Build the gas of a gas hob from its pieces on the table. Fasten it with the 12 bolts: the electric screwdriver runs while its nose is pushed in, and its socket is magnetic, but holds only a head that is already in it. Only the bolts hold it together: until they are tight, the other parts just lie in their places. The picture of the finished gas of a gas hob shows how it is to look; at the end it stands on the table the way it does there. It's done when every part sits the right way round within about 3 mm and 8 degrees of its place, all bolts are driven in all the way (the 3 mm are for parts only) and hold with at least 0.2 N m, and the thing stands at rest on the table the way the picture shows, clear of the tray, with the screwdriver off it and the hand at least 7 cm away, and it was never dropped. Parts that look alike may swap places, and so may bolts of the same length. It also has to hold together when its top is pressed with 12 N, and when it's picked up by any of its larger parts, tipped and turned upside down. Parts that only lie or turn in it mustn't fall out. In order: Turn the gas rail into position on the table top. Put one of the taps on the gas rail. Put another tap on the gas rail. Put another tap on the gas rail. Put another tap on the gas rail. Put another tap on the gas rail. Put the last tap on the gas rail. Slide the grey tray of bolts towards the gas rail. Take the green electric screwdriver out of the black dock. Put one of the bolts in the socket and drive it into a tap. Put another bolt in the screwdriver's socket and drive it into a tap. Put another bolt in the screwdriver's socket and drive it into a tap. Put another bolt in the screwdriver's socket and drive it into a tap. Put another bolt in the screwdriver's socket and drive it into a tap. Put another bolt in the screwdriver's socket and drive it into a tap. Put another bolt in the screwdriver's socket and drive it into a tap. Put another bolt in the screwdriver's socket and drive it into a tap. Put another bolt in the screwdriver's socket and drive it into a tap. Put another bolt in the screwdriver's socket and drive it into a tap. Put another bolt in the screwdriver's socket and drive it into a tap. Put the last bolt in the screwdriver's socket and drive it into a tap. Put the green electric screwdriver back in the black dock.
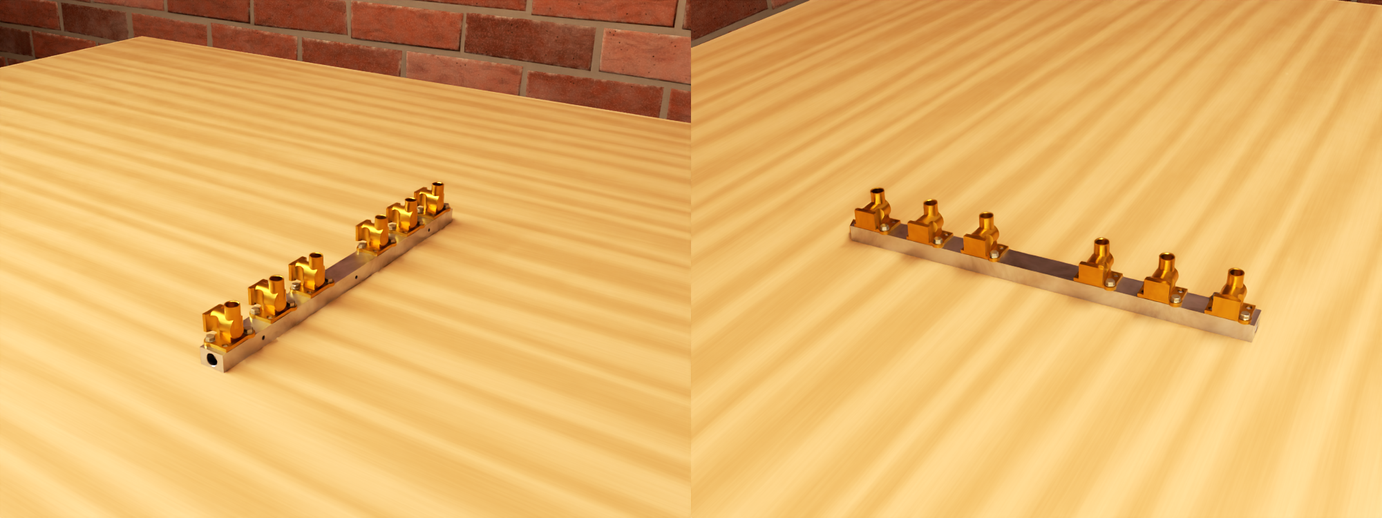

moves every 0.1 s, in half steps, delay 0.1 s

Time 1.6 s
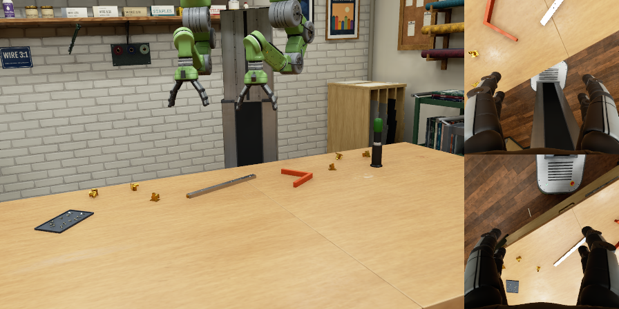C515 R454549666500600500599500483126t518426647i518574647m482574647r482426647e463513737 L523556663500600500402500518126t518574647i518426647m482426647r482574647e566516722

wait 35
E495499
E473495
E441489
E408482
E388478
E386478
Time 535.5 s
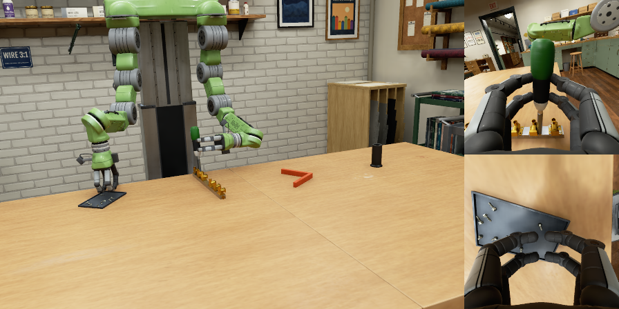C515 R386615591506600500497500600008t518488631i518512631m482512631r482488631e386557668 L462588639412496453454525585022t518519645i518481645m482480645r482518645e481561731

L493500517485500494500i499543474m499543474r499456471
L497486507i499543474m499544474
L497470501t501468482i499543474m499544474
L497454490i499543474m499543474r499456471
L497446475503496503500i499543474m499543474r499456471
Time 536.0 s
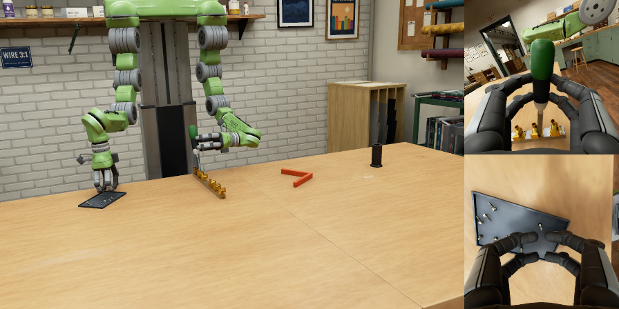C515 R386615591506600500497500600008t518488631i518512631m482512631r482488631e386557668 L461586642412495453455535582022t518519645i518481645m482480645r482518645e480561734

L495452453507490505500t500468482i499543474m499543474r499456471
L494464438510486508500i499543474m499543474r499456471
L496470428510486508500i499543474m499543474r499456471
L497474426512486507500i499543474m499543474r499456471e510488468
L498472428512484507500i499543474m499543474r499456471
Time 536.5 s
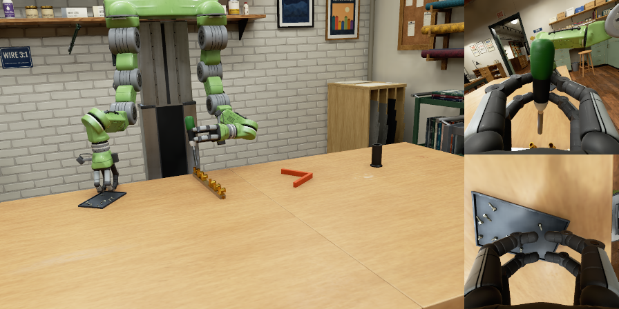C515 R386615591506600500497500600008t518488631i518512631m482512631r482488631e386557668 L459576628416495446447527580022t519518645i518481645m482480645r482518645e481559731

L497472430512484507500i499543474m499543474r499456471
L496474432512484507500i499543474m499543474r499456471
L496472428512484509500i499543474m499543474r499456471
L494472427512484509500i499543474m499543474r499456471
L492474426512484507500i499543474m499543474r499456471
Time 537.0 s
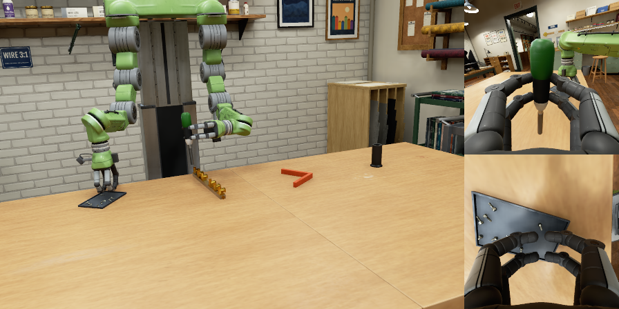C515 R386615591506600500497500600008t518488631i518512631m482512631r482488631e386556668 L458569607425496434434513574022t519518645i518481645m482480645r482518645e483556720

L495474429510484506500i499543474m499543474r499456471
L499474437510486506500i499543474m499543474r499456471
L503478448509488505500i499543474m499543474r499456471
L503482458507490503500i499543474m499543474r499456471
L503486471506492502500i499543474m499543474r499456471
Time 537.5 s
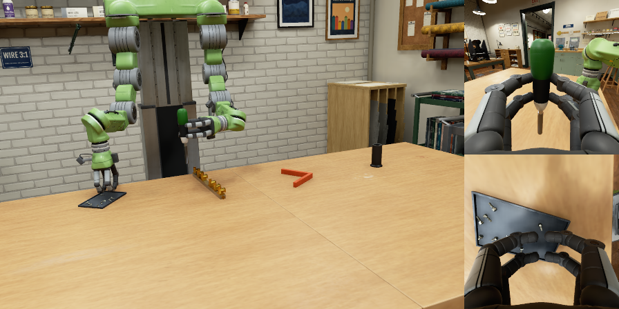C515 R386615591506600500497500600008t518488631i518512631m482512631r482488631e386556668 L458563590433498426426502567022t519518645i518481645m482480645r482518645e484554711

L503486482i499543474m499543474r499456471
L501492492502498501500i499543474m499543474r499456471
L501494498i499543474m499543474r499456471
Li499543474m499543474r499456471
Li499543474m499543474r499456471
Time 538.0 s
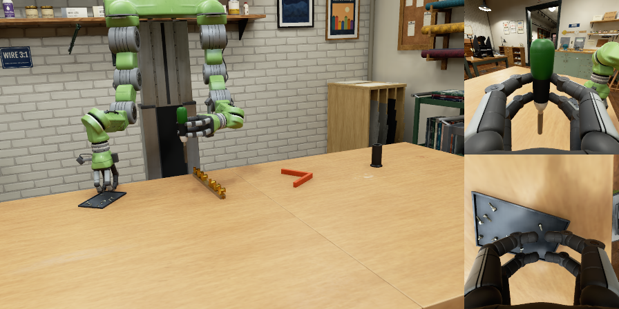C515 R386615591506600500497500600008t518488631i518512631m482512631r482488631e386556668 L458562586435500424424500565022t519518645i518481645m482480645r482518645e484553709

Li499543474m499543474r499456471
Li499543474m499543474r499456471
Li499543474m499543474r499456471
Li499543474m499543474r499456471
Li499543474m499543474r499456471
Li499543474m499543474r499456471
Li499543474m499543474r499456471
Li499543474m499543474r499456471
Li499543474m499543474r499456471
Li499543474m499543474r499456471
Li499543474m499543474r499456471
Li499543474m499543474r499456471
Li499543474m499543474r499456471
Li499543474m499543474r499456471
Li499543474m499543474r499456471
Li499543474m499543474r499456470
Li499543474m499543474r499456470
Li499543474m499543474r499456470
Li499543474m499543474r499456470
Li499543474m499543474r499456470
Li499543474m499543474r499456470
Li499543474m499543474r499456470
Li499543474m499543474r499456470
Li499543474m499543474r499456470
Li499543474m499543474r499456470
Li499543474m499543474r499456470
Li499543474m499543474r499456470
Li499543474m499543474r499456470
Li499543474m499543474r499456470
Li499543474m499543474r499456470
Li499543474m499543474r499456470
Li499543474m499543474r499456470
Li499543474m499543474r499456470
Li499543474m499543474r499456470
Li499543474m499543474r499456470
Li499543474m499543474r499456470
Li499543474m499543474r499456470
Li499543474m499543474r499456470
Li499543474m499543474r499456470
R499502504 Li499543474m499543474r499456470
R495510502 Li499543474m499543474r499456470
R495518502498502499500 Li499543474m499543474r499456470
R496520500 Li499543474m499543474r499456470
R497520503 Li499543474m499543474r499456470
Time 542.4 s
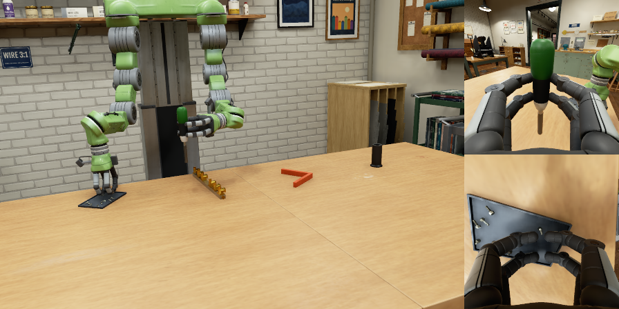C515 R385618591506600499498501600008t518488631i518512631m482512631r482488631e385557668 L458562586435500424424500565022t519518645i518481645m482480645r482518645e484553709

R499516504 Li499543474m499543474r499456470
R500510504 Li499543474m499543474r499456470
Rt500501501i500500501m500499500r500501500 Li499543474m499543474r499456470
Rt500504501i500496501m500495500r500505500 Li499543474m499543474r499456470
Rt500504501 Li499543474m499543474r499456470
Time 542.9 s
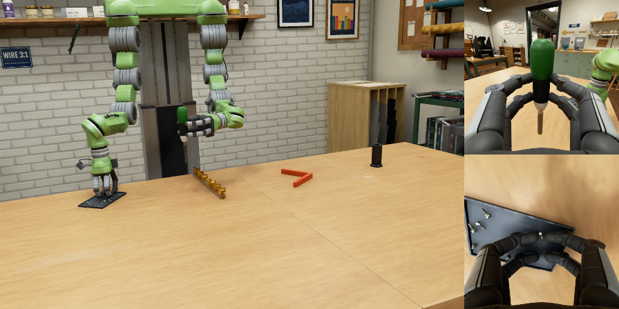C515 R385620591505600499498502600006t518489629i518511629m482512631r482488631e385557668 L458562586435500424424500565022t519518645i518481645m482480645r482518645e484553709

R500508504t500503501m500495500r500505500 Li499543474m499543474r499456470
Rt500502502i500497502m500495500r500505500 Li499543475m499543475r499456470
Rt500502502i500497502 Li499543475m499543475r499456470
Rt500499500i500500501m500498498r500502498 Li499543474m499543474r499456470
R502506507t500500499i500497498m500495496r500505496 Li499543474m499543474r499456470
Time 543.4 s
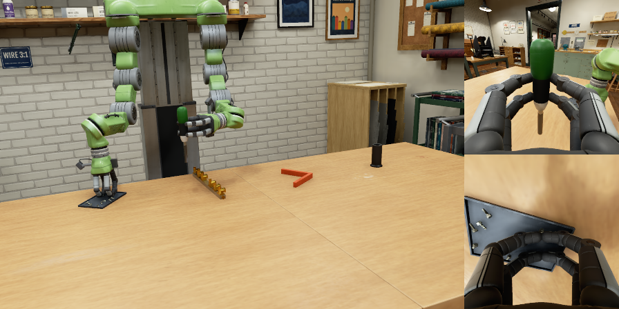C515 R385620591505600498498502600000t518494630i518507630m482506632r482494632e385557668 L458562586435500424424500565022t519518645i518480645m482480645r482518645e484553709

R502500505t500502498i500495497m500493495r500507495 Li499543474m499543474r499456470
R501488503t500503498r500508495 Li499543474m499543474r499456470
R501478503t500504498i500494497m500492495r500508495 Li499543474m499543474r499456470
R500474504t500504498r500508495 Li499543474m499543474r499456470
R502476505 Li499543474m499543474r499456470
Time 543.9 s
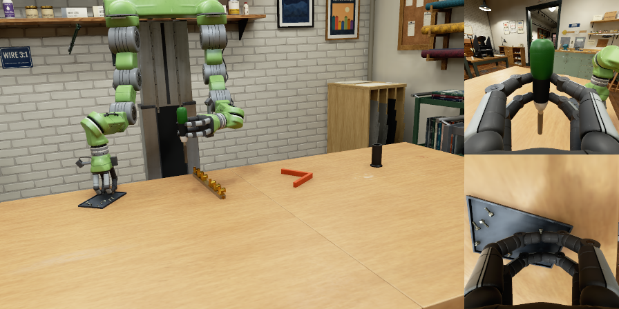C515 R385617591506600499498501600000t518493629i518507629m482506630r482494630e385557669 L458562586435500424424500565022t519518645i518480645m482480645r482518645e484553709

R501480503 Li499543474m499543474r499456470
Ri500493496 Li499543474m499543475r499456470
Li499543474m499543475r499456470
Li499543474m499543474r499456470
Li499543474m499543474r499456470
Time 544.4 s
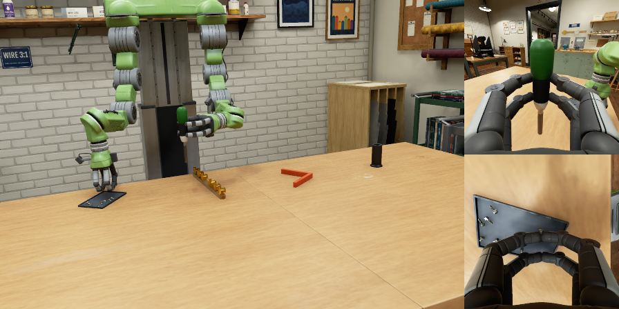C515 R385615591506600499498501600000t518493629i518507630m482506630r482494630e385556669 L458562586435500424424500565022t519518645i518480645m482480645r482518645e484553709

Li499543474m499543475r499456470
Li499543474m499543475r499456470
Li499543474m499543475r499456470
Li499543474m499543475r499456470
Li499543474m499543475r499456470
Li499543474m499543475r499456470
Li499543474m499543475r499456470
R501488503 Li499543474m499543475r499456470
R504476501501502498500 Li499543474m499543475r499456470
R510476502502514494500e499500491 Li499543474m499543475r499456470
R517484500504526489500 Li499543474m499543475r499456470e501498498
R520492499503532486500 Li499543474m499543475r499456470
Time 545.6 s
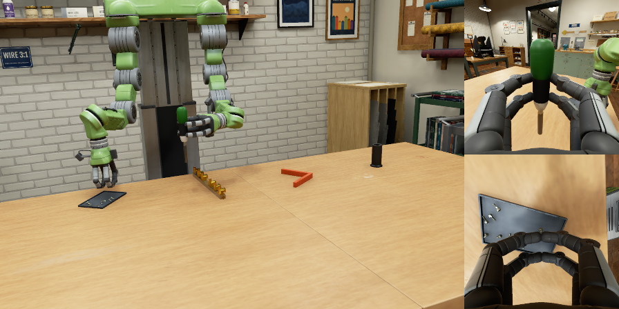C515 R387611591509600500504500600000t518493629i518507630m482506630r482494630e385556668 L458562586435500424424500565022t519518645i518480645m482480645r482518645e484553709

R520494499502534484500 Li499543474m499543475r499456470
R521498502504534484500 Li499543474m499543475r499456470
R521494502504534484500 Li499543474m499543475r499456470
R521494502504534484500 Li499543474m499543475r499456470
R522496500504534484500 Li499543474m499543475r499456470
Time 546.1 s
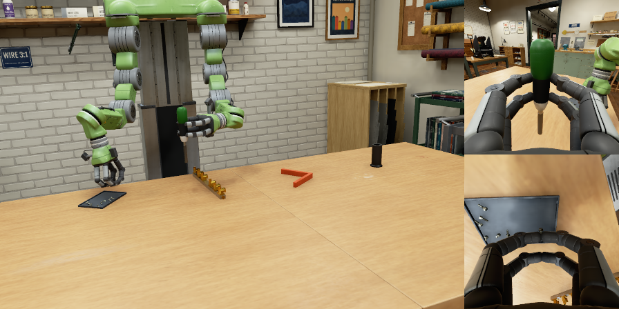C515 R392610590522598498534494594000t518493629i518507630m482506630r482494630e384555669 L458562586435500424424500565022t519518645i518480645m482480645r482518645e484553709

R523496501504532484500 Li499543474m499543475r499456470
R523496502505532483500 Li499543474m499543475r499456470
R521496502505534483500 Li499543474m499543475r499456470
R522496500507534483500e498508506 Li499543474m499543475r499456470
R521496502508532484500 Li499543474m499543475r499456470
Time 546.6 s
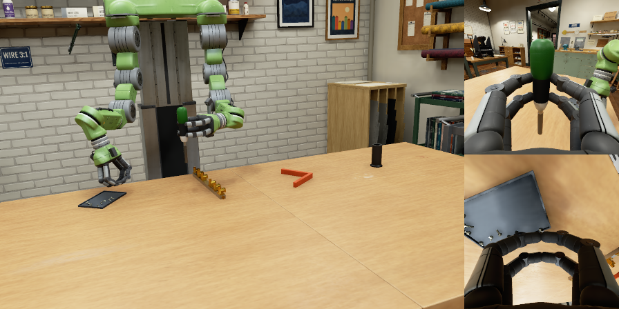C515 R398610590534594494557484581000t518493629i518507630m482506630r482494630e384555670 L458562586435500424424500565022t519518645i518480645m482480645r482518645e484553709

R523494502509532482500 Li499543474m499543475r499456470
R523494502509532482500 Li499543474m499543475r499456470
R521496502509530482500 Li499543474m499543475r499456470
R521496502511530483500 Li499543474m499543475r499456470
R521496502511530483500 Li499543474m499543475r499456470
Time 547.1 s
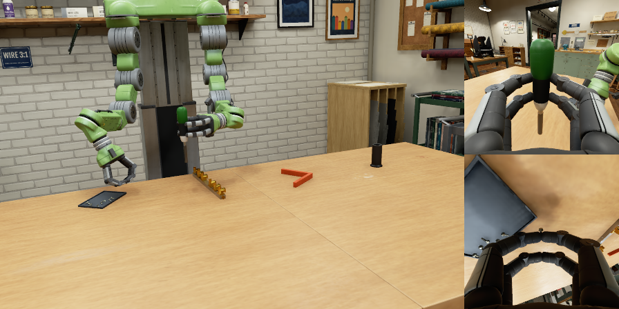C515 R404609590546588490574468559000t518493629i518507630m482506630r482494630e384556673 L458562586435500424424500565022t519518645i518480645m482480645r482518645e484553709

R523498501512530481500 Li499543474m499543475r499456470
R523498501514530480500 Li499543474m499543475r499456470
R523498502514528480500 Li499543474m499543475r499456470
R523498502514528480500 Li499543474m499543475r499456470
R522498504516528481500 Li499543474m499543475r499456470
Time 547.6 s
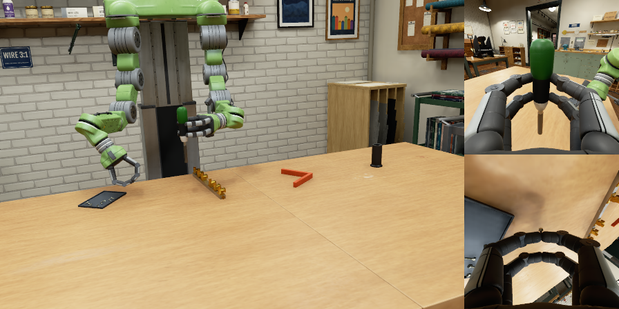C515 R410608589557581487580449533000t518493629i518507630m482506630r482494630e384556674 L458562586435500424424500565022t519518645i518480645m482480645r482518645e484553709

R520496504516528481500 Li499543474m499543475r499456470
R520496504516526481500 Li499543474m499543475r499456470
R520496504517526479500 Li499543474m499543475r499456470
R523496502519524479500 Li499543474m499543475r499456470
R523496502519524479500 Li499543474m499543475r499456470
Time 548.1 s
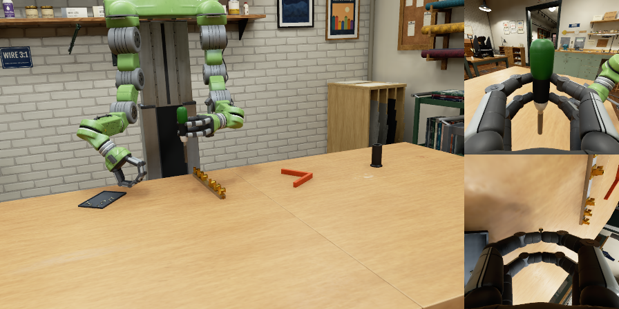C515 R416608590568571483572431502000t518493629i518507630m482506630r482494630e384557677 L458562586435500424424500565022t519518645i518480645m482480645r482518645e484553709

R523498502519524479500 Li499543474m499543475r499456470
R523498502519524479500i500493495 Li499543474m499543474r499456469
R523496501521522478500 Li499543474m499543474r499456469
R524496499521522478500 Li499543474m499543475r499456470
R522498498521520478500 Li499543474m499543475r499456470
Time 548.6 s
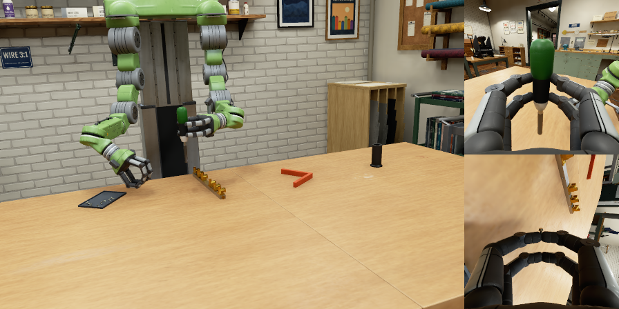C515 R423607589577561480555421474000t518493629i518507630m482506630r482494630e384558678 L458562586435500424424500565022t519518645i518480645m482480645r482518645e484553709

R522498500521520478500 Li499543474m499543475r499456470
R522496500524520477500 Li499543474m499543475r499456470
R521496502524518477500 Li499543474m499543475r499456470
R520496504524518477500 Li499543474m499543475r499456470
R521496502524516477500 Li499543474m499543475r499456470
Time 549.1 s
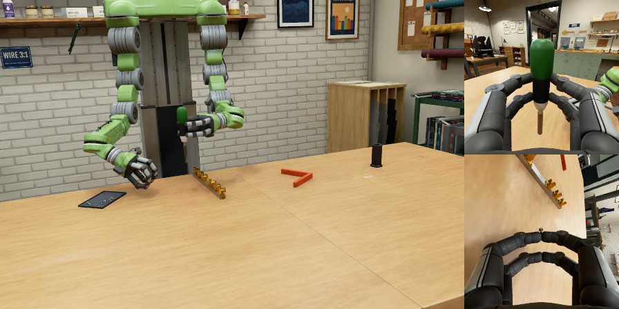C515 R428606589584550478535420451000t518493629i518507630m482506630r482494630e384558678 L458562586435500424424500565022t519518645i518480645m482480645r482518645e484553709

R523498502524516477500 Li499543474m499543475r499456470
R523496501524516477500 Li499543474m499543475r499456470
R525498503526514478500t500503498 Li499543474m499543475r499456470
R525496503526512478500t500503499 Li499543474m499543475r499456470
R523496502527512476500 Li499543474m499543475r499456470
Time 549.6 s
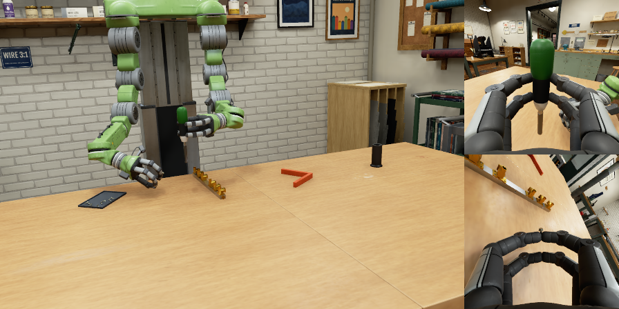C515 R434606588589538475511429430000t518493629i518506630m482506630r482494630e385558677 L458562586435500424424500565022t519518645i518480645m482480645r482518645e484553709

R522496500527512476500 Li499543474m499543475r499456470
R522496500527510476500 Li499543474m499543475r499456470
R521496502527510476500 Li499543474m499543475r499456470
R523496502527510476500 Li499543474m499543475r499456470
R523494501527508476500 Li499543474m499543475r499456470
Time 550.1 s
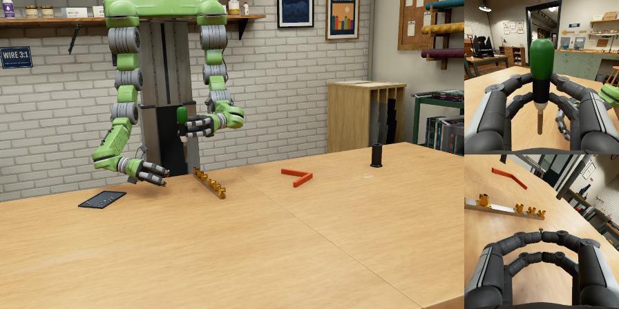C515 R441605588594523474488451413000t518494629i518507630m482506630r482494630e386558675 L458562586435500424424500565022t519518645i518480645m482480645r482518645e484553709

R523496501527506476500 Li499543474m499543475r499456470
R523498502528506477500 Li499543474m499543475r499456470
R522498500527508476500 Li499544474m499543475r499456470
R523500502527508476500 Li499544474m499543475r499456470
R525498501527506476500 Li499543474m499543475r499456470
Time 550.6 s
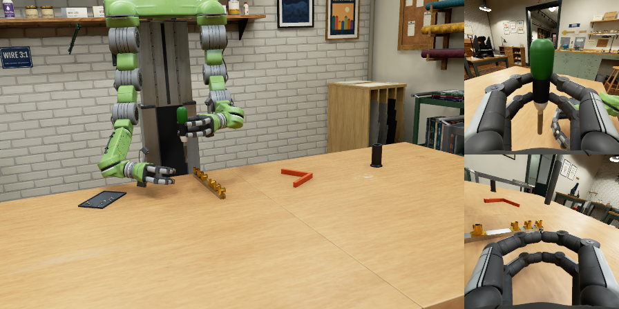C515 R447604587595509471474478406000t518494629i518507630m482506630r482494630e387558671 L458562586435500424424500565022t519518645i518480645m482480645r482518645e484553709

R530496501526506478500 Li499544474m499543475r499456470
R534492494519506484500 Li499544474m499543475r499456470
R538490491510504491500 Li499544474m499543475r499456470
R534488490504502495500 Li499544474m499543475r499456470
R526492495 Li499544474m499543475r499456470
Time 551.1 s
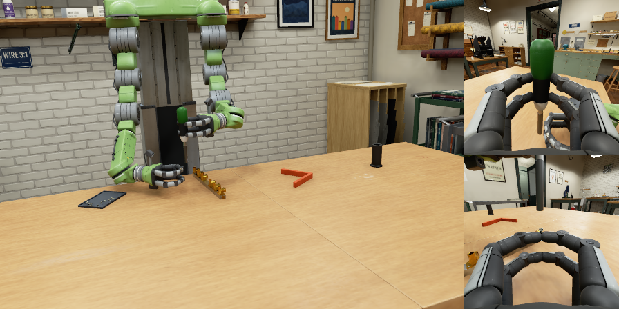C515 R456602586595500468468499405000t518494629i518507630m482506630r482494630e390558668 L458562586435500424424500565022t519518645i518480645m482480645r482518645e484553709

R514494497i500492495 Li499544474m499543475r499456470
Li499544474m499543475r499456470
R501498503 Li499544474m499543475r499456470
Li499544474m499543475r499456470
Li499544474m499543475r499456470
Li499544474m499543475r499456470
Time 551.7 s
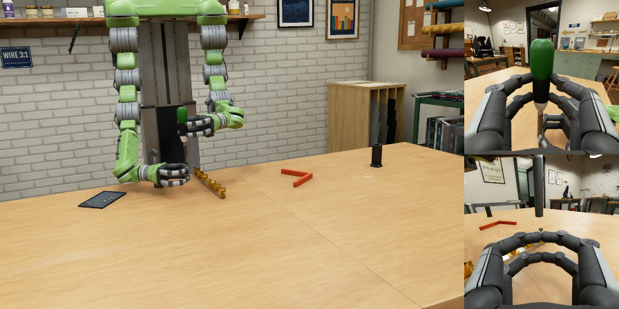C515 R458602585595500468468499405000t518493630i518506630m482506630r482494630e391557668 L458562586435500424424500565022t519518645i518480645m482480645r482518645e484553709

Li499544474m499543475r499456470
Li499544474m499543475r499456470
Li499544474m499543475r499456470
Li499544474m499543475r499456470
Li499544474m499543475r499456470
Li499544474m499543475r499456470
R501496503 Li499544474m499543475r499456470
R500488504 Li499544474m499543475r499456470
R502482505 Li499544474m499543475r499456470
R502480505 Li499544474m499543475r499456470
R501482503i500492494 Li499544474m499543475r499456470
R499486502 Li499544474m499543475r499456470
